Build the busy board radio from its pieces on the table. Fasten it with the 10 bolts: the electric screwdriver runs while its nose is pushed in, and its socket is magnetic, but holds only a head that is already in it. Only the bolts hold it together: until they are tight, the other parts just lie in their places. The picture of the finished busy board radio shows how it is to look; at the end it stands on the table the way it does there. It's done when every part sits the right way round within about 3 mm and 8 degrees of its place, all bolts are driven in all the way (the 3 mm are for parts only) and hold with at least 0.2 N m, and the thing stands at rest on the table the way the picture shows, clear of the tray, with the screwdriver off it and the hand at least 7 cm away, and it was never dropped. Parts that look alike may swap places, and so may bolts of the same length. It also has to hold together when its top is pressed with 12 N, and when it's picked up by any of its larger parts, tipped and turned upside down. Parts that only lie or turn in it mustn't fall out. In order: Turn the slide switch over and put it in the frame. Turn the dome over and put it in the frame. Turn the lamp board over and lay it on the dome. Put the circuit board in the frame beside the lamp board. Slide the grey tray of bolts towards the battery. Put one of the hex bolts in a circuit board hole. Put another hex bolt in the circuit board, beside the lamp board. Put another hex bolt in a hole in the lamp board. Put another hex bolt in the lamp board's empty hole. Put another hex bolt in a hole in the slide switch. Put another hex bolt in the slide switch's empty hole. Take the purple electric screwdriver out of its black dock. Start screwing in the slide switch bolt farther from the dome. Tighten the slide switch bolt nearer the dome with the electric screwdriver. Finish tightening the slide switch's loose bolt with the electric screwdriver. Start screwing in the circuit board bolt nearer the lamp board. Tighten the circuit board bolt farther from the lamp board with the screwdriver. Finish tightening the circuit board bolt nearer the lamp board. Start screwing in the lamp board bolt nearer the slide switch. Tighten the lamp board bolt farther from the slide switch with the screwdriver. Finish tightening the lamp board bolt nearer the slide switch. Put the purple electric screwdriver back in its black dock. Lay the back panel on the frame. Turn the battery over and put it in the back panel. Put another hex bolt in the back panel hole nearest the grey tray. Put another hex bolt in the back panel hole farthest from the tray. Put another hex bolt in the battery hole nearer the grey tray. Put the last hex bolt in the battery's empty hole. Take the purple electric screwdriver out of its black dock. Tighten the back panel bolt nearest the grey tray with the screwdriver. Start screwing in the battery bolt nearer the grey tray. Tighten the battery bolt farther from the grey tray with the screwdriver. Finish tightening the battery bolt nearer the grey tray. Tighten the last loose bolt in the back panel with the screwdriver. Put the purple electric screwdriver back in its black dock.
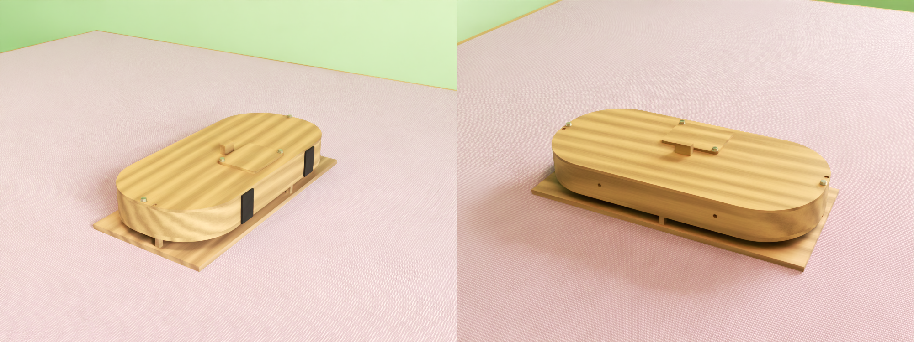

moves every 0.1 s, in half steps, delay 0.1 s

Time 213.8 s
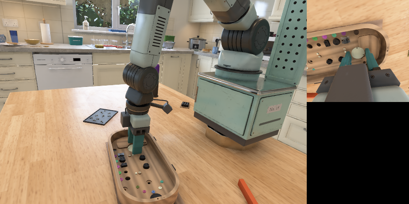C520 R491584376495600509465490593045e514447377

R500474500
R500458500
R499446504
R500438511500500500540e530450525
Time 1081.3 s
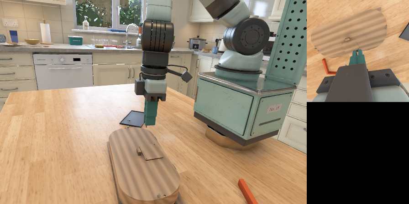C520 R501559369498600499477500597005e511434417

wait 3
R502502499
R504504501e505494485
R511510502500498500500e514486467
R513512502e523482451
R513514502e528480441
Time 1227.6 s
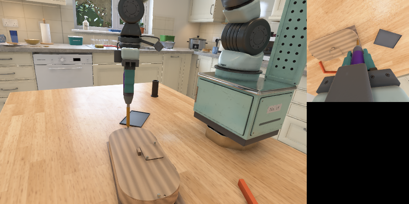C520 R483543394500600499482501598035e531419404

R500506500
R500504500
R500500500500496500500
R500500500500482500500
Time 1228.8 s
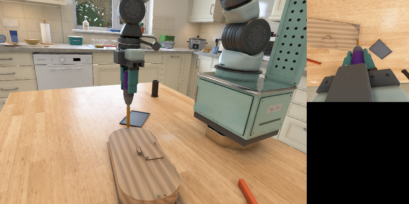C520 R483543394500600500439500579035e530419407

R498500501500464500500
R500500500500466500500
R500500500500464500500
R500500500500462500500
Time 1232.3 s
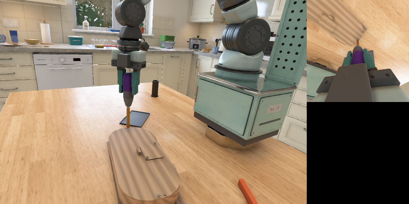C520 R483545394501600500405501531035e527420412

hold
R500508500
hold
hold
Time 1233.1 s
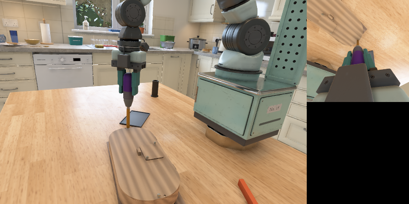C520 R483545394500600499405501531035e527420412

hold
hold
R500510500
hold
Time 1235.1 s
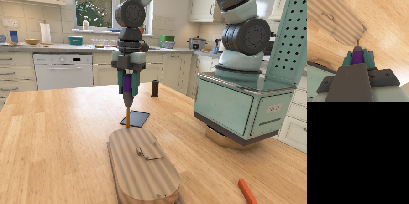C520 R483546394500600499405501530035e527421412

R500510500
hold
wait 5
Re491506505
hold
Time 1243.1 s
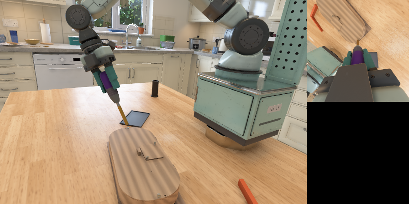C520 R469545398542590486416545530035e505442425

R535484473518516508500
R543484466521520512500
R550488461522524513500
R554490460521526516500
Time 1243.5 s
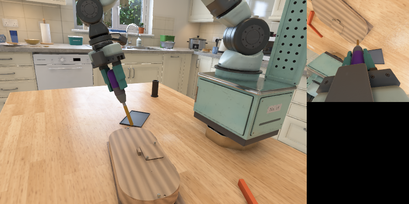C520 R477542392534594493417533545035e512433419

R552490460519528517500
R549490459515528518500
R550490457513528519500
R550490457509530518500
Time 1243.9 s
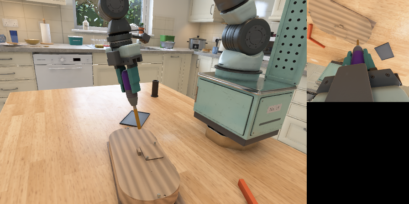C520 R487540384521598500425516565035e523424409

R552488454507532519500
R548490457504530518500
R547494458502528518500
R540496464499524515500
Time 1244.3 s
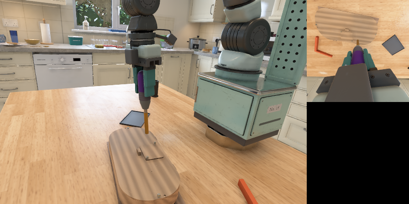C520 R498539375508600501440504580035e535417402

R530498472498520511500
R520498480498514507500
R513500489499508504500
R507500495
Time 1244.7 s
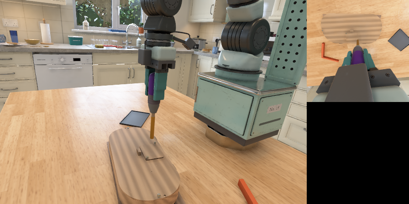C520 R504539369500600500451500587035e542414398

hold
hold
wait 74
R503502501
R505504502
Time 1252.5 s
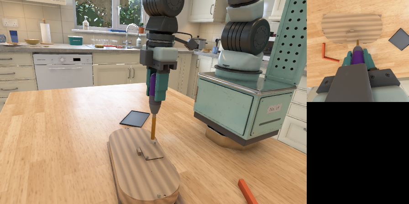C520 R504539369500600500451500587035e543414398

R508506504
R508506504
R508508504
R505506502
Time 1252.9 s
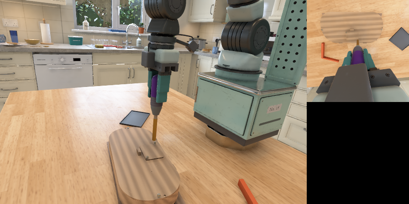C520 R505540369500600500451500587035e543414397

R503504501
hold
R500500500
hold
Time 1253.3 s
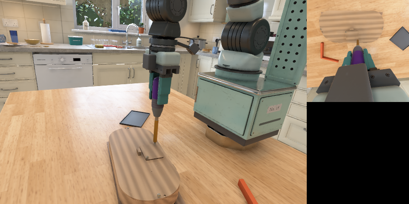C520 R506542370500600500451500587035e542415397

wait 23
R503500501
hold
hold
R500502500
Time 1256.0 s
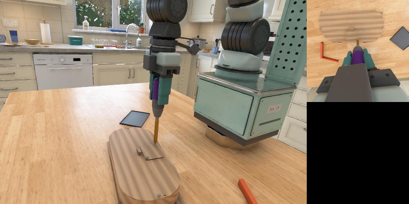C520 R506542370500600500451500587035e542415397

R500504500
R500506500
hold
hold
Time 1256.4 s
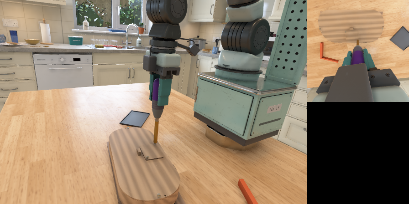C520 R506543370500600500451500587035e542415396

R500500500500496500500
R500500500500482500500
R500500500498470501500
R500500500498464501500
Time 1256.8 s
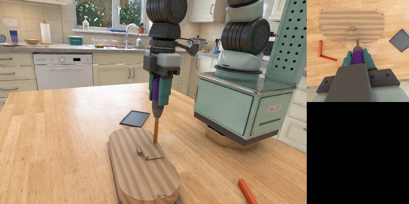C520 R506542370500600500442500581035e541415397

R499500498500464500500
R499500498500464500500
R500500500500464500500
R501500502500464500500
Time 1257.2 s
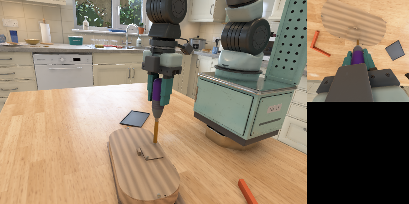C520 R506542370500600499425500566035e540415398

R500500500500464500500
R500500500500466500500
R500500500500466500500
R500500500500464500500
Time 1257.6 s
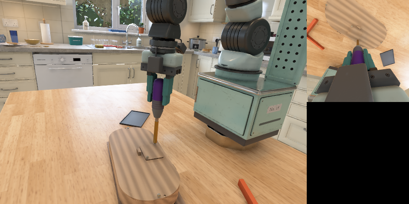C520 R506543370500600500411500545035e539415400

R499500498500464500500
R499500498500462500500
R500500500497460499500
R500500500498460501500
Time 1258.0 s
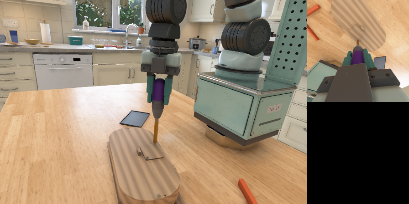C520 R506543370500600500402500519035e538416402

R500500500500466500500
R500500500500480500500
R500500500
hold
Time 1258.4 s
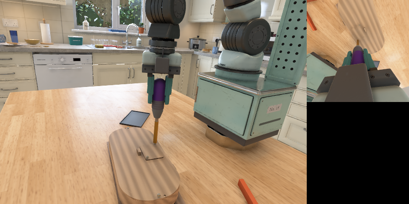C520 R506543370500600499400500500035e536416404

R500502500500500500500
hold
hold
hold
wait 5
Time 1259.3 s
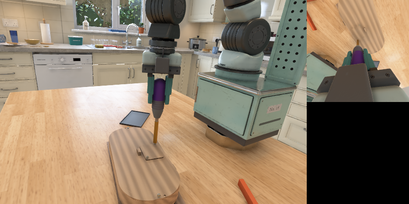C520 R506543370500600499400500499035e537416404

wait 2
R500498500
hold
R500500500
R500502500
R500506500
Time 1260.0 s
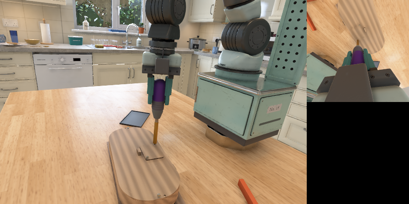C520 R506543370500600499400500500035e536416403

R500508500
R500508500
hold
hold
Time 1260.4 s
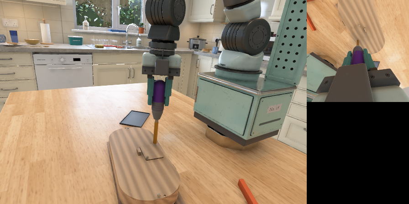C520 R506544370500600499400500500035e536416403

hold
hold
hold
hold
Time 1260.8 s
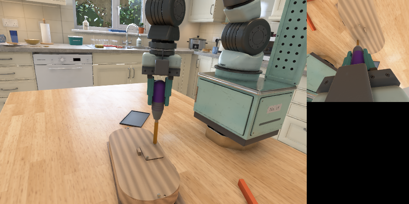C520 R506544370500600499400500500035e536416403

hold
R501502502
R501500502
R501498502
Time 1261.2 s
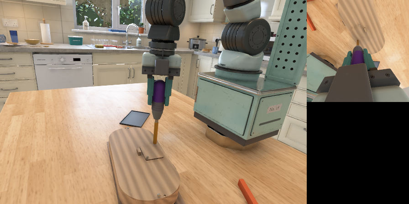C520 R506543370500600499400500500035e536416403

R500498500
hold
hold
hold
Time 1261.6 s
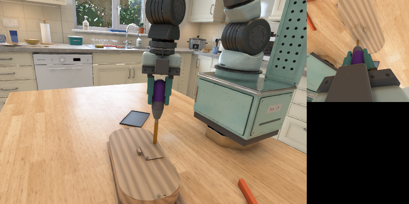C520 R506543370500600499400500500035e536416403

hold
hold
hold
hold
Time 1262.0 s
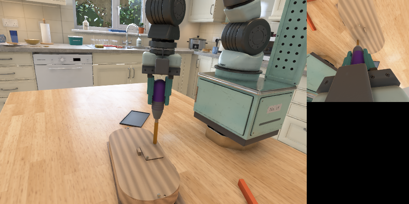C520 R506543370500600499400500500035e536416403

hold
hold
hold
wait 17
R498500501501500497500
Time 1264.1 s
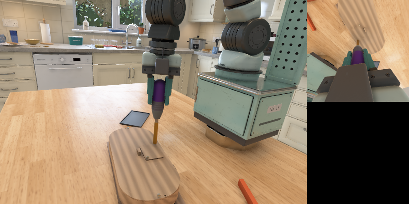C520 R506543370500600499400500500035e536416403

R496502499501500496500
R489502500501500491500
R485502499501500485500
R477504500499500479500
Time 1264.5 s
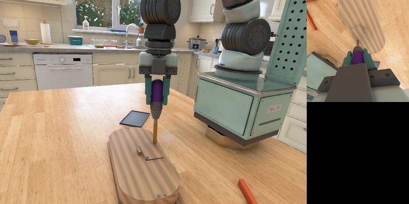C520 R505543370505600500400505500035e534417404

R473504501500500477500
R468506501499500473500
R468506501501500472500
R468506501501500472500
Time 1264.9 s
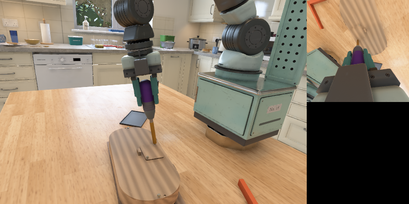C520 R499544370523597499403523500035e523423408

R468506501499500473500
R472506499500500477500
R477508500500500481500
R485508499500500487500
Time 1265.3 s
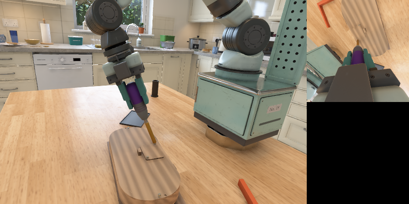C520 R493545370541591500409541499035e512434410

R492506501499500492500
R496502499
R497496499
R496490499
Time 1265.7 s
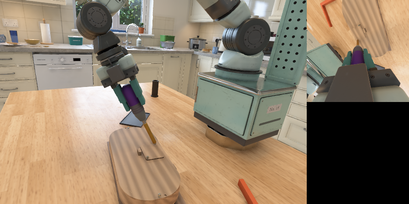C520 R491546370546589499411546499035e508438410

R494488500
hold
R497496499
hold
